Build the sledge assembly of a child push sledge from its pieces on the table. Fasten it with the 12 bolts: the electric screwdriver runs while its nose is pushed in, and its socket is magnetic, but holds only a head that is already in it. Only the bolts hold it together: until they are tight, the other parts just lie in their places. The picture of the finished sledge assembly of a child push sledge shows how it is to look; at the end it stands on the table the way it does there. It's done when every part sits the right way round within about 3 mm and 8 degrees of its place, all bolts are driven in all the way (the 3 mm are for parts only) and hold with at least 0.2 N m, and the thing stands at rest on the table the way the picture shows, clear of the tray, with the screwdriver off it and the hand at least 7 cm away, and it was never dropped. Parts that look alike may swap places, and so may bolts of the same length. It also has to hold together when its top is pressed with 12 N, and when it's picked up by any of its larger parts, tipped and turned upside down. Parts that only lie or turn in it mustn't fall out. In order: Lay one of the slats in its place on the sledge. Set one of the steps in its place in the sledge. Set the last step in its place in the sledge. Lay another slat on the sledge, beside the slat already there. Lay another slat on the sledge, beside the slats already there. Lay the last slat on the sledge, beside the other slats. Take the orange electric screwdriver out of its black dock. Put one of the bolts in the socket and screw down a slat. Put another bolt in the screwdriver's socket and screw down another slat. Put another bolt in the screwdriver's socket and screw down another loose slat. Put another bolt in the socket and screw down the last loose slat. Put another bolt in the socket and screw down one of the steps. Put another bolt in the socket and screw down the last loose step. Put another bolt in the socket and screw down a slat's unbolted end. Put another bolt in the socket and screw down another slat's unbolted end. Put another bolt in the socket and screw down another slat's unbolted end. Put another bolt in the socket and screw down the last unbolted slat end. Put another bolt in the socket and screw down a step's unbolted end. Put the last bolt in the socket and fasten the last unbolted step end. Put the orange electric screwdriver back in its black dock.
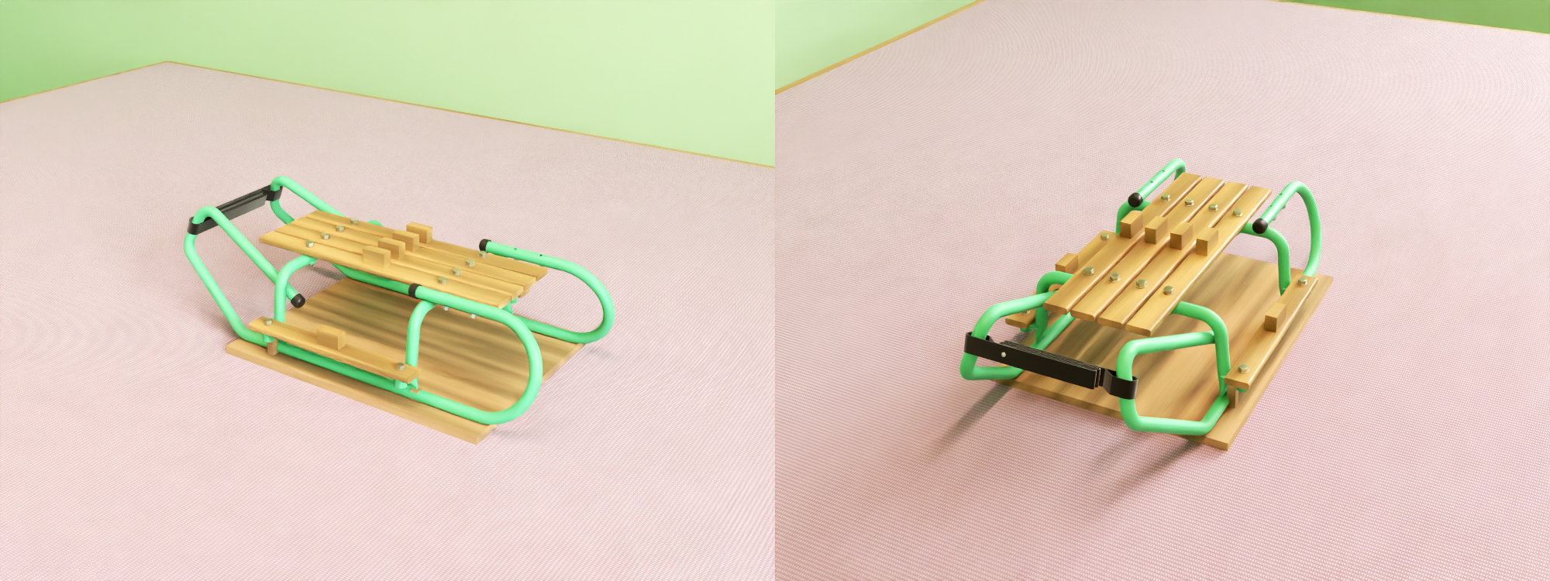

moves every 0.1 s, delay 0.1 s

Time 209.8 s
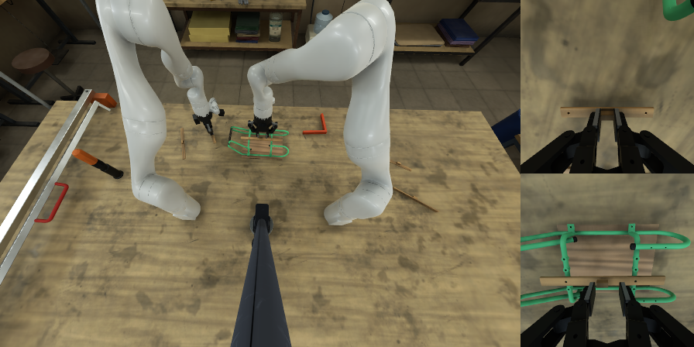C566 R504675381499600499600501492034e540544332 L434692400499600499537499407017e439547357

R541482495500503500500 L510458495500494500500
R547485492500504500500e528482484 L516455492500492500500
R550490491500504500500 L522460489499489500500
R550494493500504500500 L528471485499487500500e517489469
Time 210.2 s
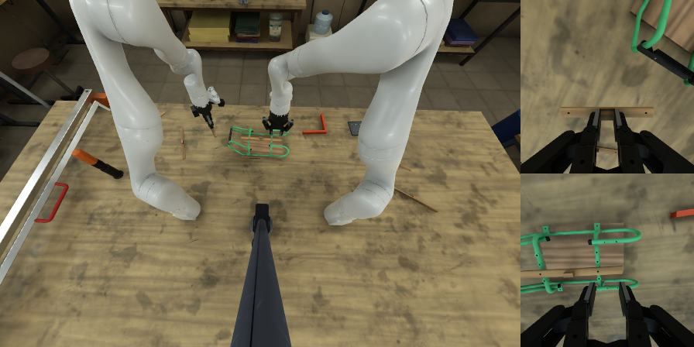C566 R525668378498600499599502486034e552537326 L442672397500600499550499413017e441538342

R549498494500504500500 L533482481499485501500
R550500492499504499500 L537490477500482501500e530497472
R552500491499504499500 L540496475500479501500e538501471
R551500491500504500500 L543499474500479500500e542505470
